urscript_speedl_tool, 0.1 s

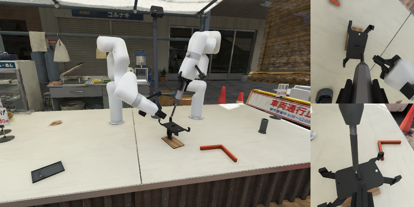R 41 308 802, 83 54 15, 18 0 -98, 0. L 152 153 836, -28 96 -6, -71 -25 -66, 30. Camera 491, 0 29 96, 100 -2 0

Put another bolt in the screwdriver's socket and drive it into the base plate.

speedl(in_tool([-0.047, -0.054, 0.016, 0.00, 0.24, 0.00]), a=5) # right
rq_move(255) # right
speedl(in_tool([-0.114, 0.028, 0.028, 0.38, 0.23, -0.78]), a=5) # left
rq_move(255) # left
